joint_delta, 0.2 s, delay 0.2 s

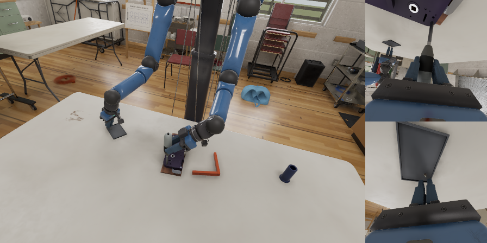R joints 10 22 63 -20 -86 93, 540 -374 33, -7 -33 -94, 98 -21 0, 9. L joints -1 31 56 51 -72 -79, 672 40 148, 27 -74 -62, 94 34 0, 34. Torso joints 727. Base. Camera 1161 206 724, -75 -18 -64, -30 95 8

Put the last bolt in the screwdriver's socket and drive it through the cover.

R500500487499518489501 L499496513494493511490 B500500500
